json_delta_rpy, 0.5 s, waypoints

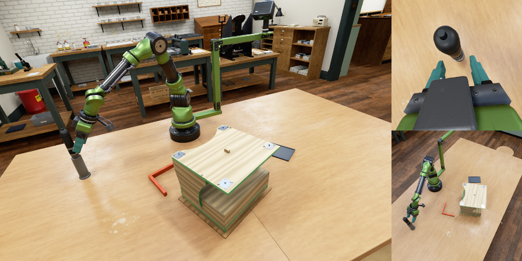R 127 -478 921, -9 -54 -84, -98 19 -1, 58. Camera 957 -238 1350, -83 26 -50, 35 93 -9

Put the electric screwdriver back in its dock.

{"arm": {"position": {"x": 8.2, "y": 41.6, "z": 8.7}, "rotation": {"roll": 0.4, "pitch": 0.3, "yaw": 0.0}}}
